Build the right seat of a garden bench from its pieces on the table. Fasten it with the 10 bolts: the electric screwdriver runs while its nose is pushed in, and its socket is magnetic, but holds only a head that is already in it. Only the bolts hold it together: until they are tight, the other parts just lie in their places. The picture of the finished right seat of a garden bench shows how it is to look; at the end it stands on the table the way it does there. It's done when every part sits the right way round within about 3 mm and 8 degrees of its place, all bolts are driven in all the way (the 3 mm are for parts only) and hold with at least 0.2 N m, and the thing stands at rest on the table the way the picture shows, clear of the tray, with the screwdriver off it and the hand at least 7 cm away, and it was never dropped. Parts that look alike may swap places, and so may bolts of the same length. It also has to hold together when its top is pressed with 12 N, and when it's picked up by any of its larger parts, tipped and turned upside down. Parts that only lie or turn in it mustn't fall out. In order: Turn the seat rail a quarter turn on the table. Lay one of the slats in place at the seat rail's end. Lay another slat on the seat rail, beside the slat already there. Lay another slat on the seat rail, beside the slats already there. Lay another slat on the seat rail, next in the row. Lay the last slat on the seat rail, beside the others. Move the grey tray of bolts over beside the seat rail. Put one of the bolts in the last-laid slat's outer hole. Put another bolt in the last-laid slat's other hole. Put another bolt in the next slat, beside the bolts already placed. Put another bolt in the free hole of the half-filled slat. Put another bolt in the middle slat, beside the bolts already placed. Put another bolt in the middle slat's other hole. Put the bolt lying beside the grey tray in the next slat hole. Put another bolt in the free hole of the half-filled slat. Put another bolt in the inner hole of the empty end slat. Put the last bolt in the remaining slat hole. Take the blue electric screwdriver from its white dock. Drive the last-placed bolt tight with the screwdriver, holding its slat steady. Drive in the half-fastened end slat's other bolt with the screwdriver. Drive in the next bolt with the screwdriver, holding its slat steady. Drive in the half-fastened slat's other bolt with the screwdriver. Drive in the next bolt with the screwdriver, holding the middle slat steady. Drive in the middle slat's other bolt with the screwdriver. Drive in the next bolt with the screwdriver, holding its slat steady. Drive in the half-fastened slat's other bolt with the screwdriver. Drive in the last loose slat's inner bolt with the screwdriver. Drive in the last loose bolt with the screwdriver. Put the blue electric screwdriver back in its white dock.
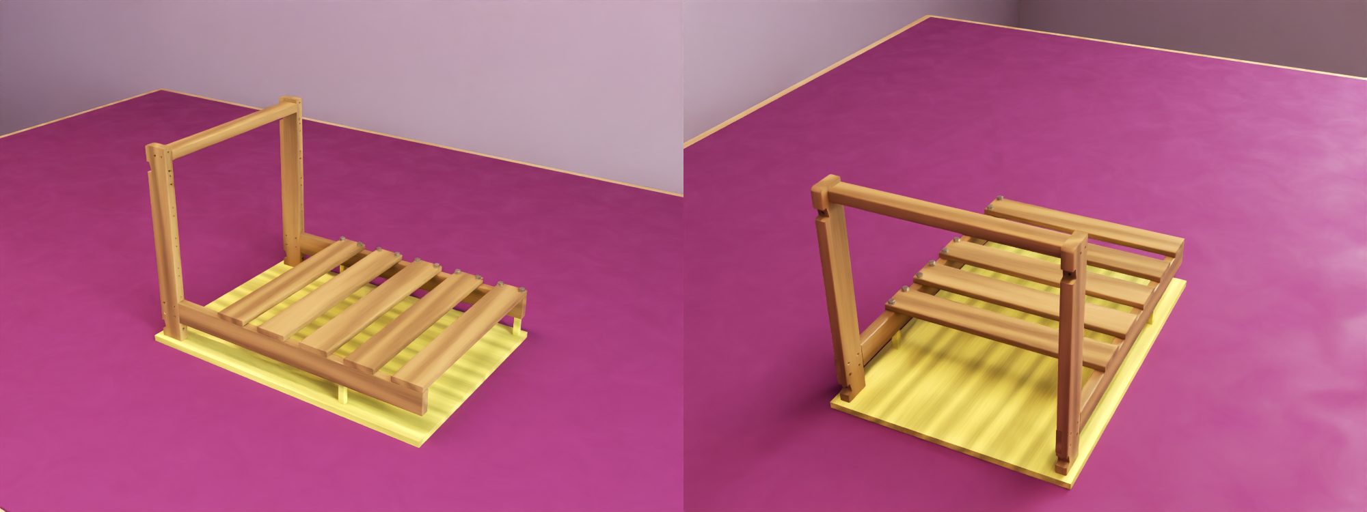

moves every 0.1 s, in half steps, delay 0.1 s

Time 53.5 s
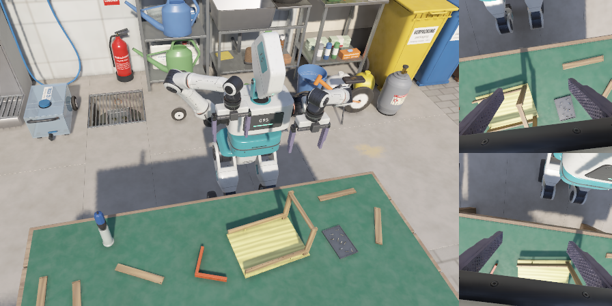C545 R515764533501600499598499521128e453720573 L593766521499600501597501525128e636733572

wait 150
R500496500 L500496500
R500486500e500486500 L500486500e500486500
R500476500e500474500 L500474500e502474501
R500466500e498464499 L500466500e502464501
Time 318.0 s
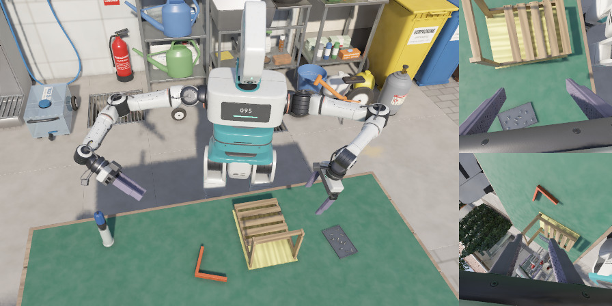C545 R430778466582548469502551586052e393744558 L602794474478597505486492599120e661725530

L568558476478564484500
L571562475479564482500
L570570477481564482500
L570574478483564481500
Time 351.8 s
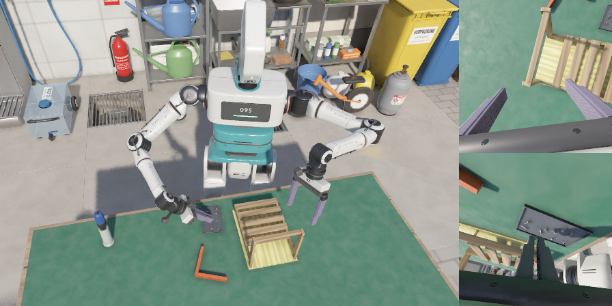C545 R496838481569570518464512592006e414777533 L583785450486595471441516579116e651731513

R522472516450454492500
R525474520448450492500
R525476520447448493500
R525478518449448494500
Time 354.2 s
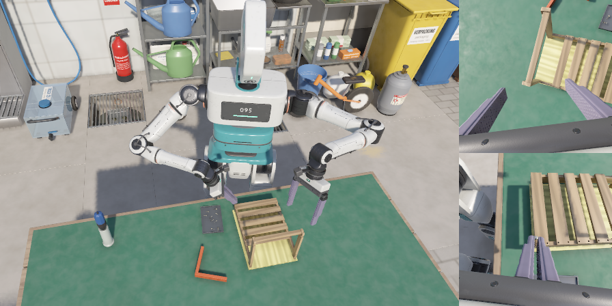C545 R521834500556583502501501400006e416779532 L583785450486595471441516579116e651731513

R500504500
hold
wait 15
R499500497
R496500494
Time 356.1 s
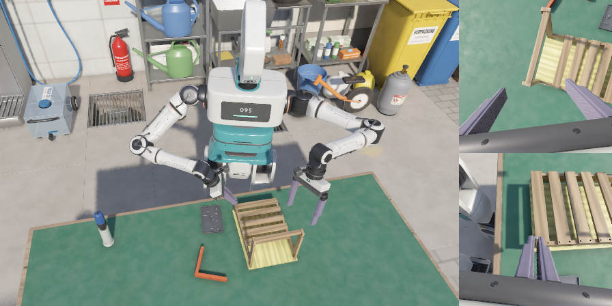C545 R521834500556583502501501400006e417779532 L583785450486595471441516579116e651731513

R494500494
R494500494
R494502494
R496502494
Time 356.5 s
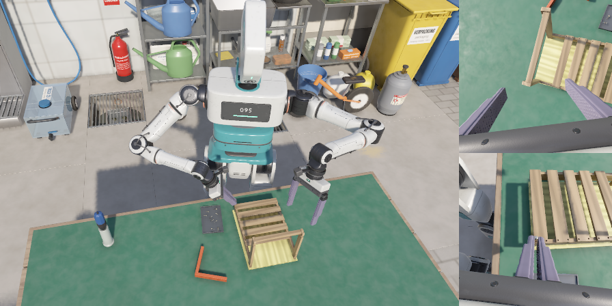C545 R520835499556583502501501400006e416779532 L583785450486595471441516579116e651731513

R497502497
R500502500
R502506501
R504510501
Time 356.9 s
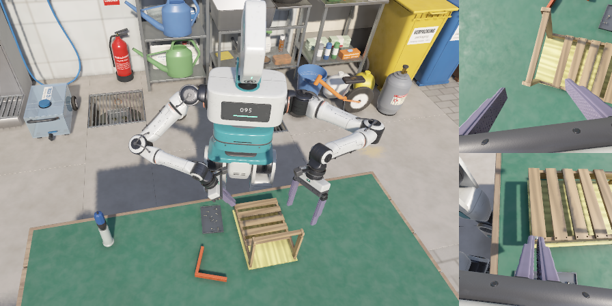C545 R519835498556583502501501400006e416778532 L583785450486595471441516579116e651731513

R502510501
R500508500
R500508500
R500498500
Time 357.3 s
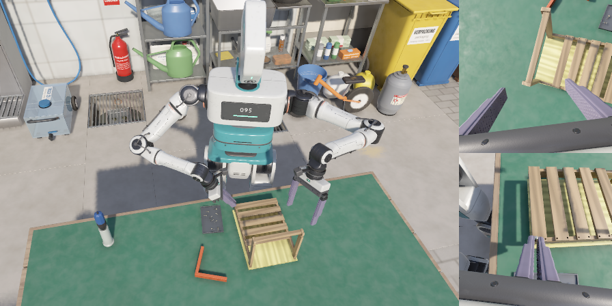C545 R520837498556583501501501400006e416779533 L583785450486595471441516579116e651731513

hold
R500498500
hold
hold
hold
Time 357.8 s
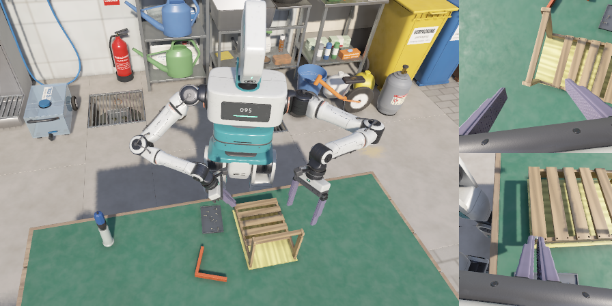C545 R520836498556583502501501400006e416779533 L583785450486595471441516579116e651731513

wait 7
R500498500
R501498503
R501500504
hold
R499502502
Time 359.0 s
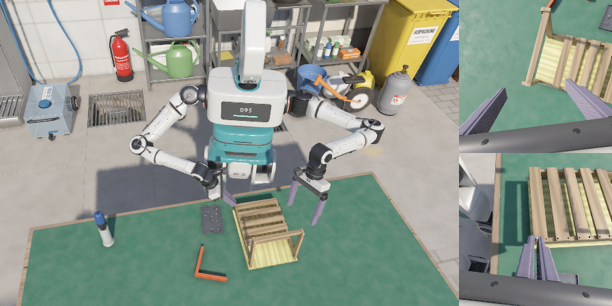C545 R520836499556583501501501400006e416779533 L583785450486595471441516579116e651731513

R497502501
R498502499
R501502498
R503502499
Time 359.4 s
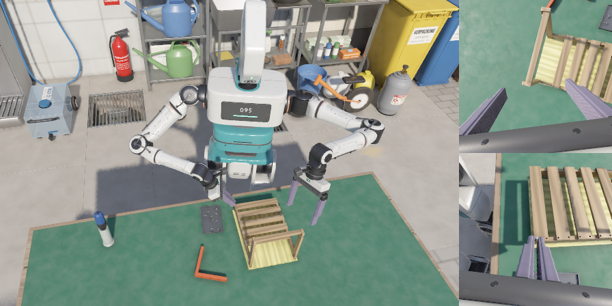C545 R519837499556583502501501400006e416779533 L583785450486595471441516579116e651731513

hold
R502500501
hold
R499502502
hold
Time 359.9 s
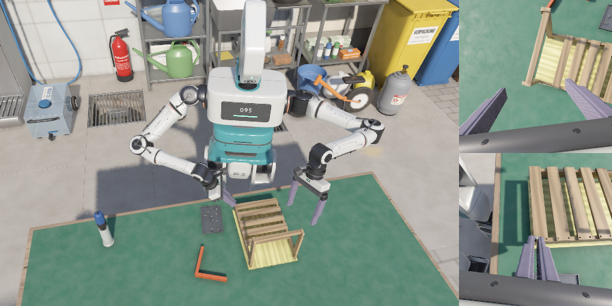C545 R520837499556583502501501400006e416779533 L583785450486595471441516579116e651731513

hold
R500500500
hold
Re504510508
R498500499
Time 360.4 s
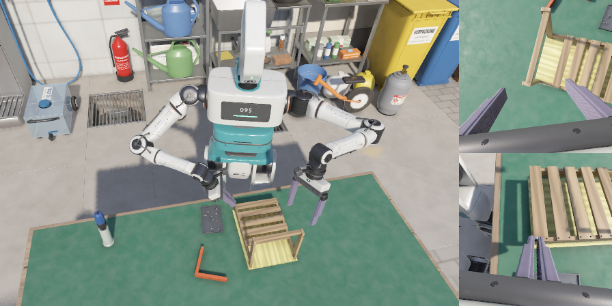C545 R520837499556583502501501400006e416779533 L583785450486595471441516579116e651731513

R496502499
R496504499
R498506499
R500500500500500500500
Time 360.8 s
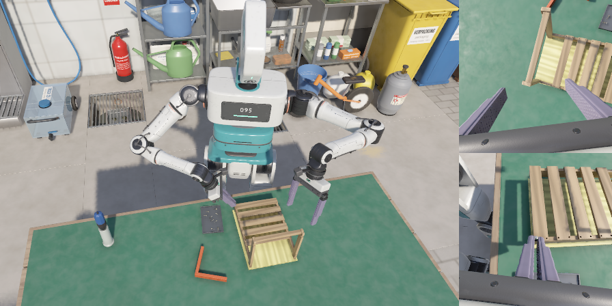C545 R519837499557582502501501400006e417780534 L583785450486595471441516579116e651731513

R498494499
hold
R498500499
hold
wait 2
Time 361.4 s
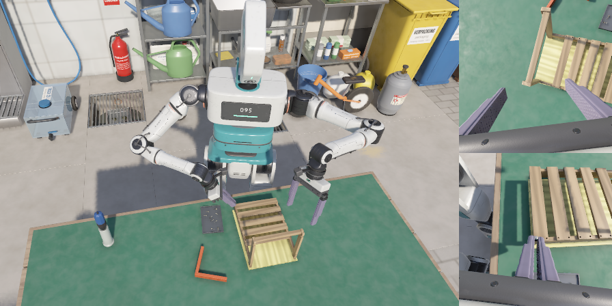C545 R519837499557582502501501400006e416780534 L583785450486595471441516579116e651731513

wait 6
R498498499499500502500
hold
hold
R500500500
R503502499
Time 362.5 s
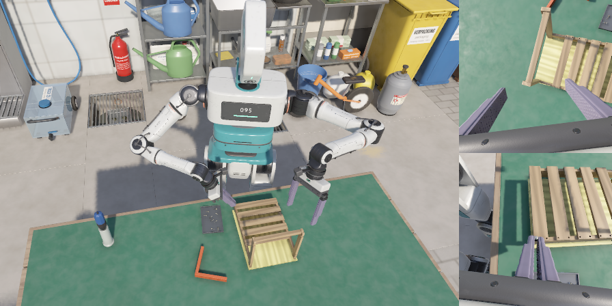C545 R519837499556583501501501400006e417780534 L583785450486595471441516579116e651731513

R502502501
R501502503
R499502504
hold
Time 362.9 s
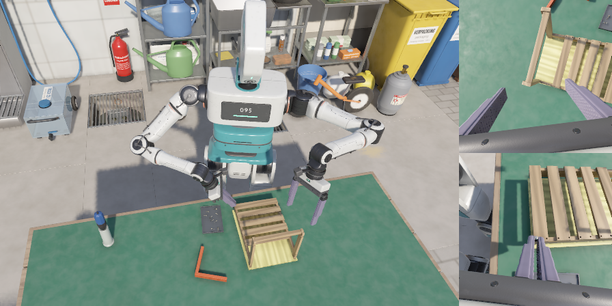C545 R519837499556583501501501400006e417781534 L583785450486595471441516579116e651731513

R497500501
R496502499
hold
R499502497
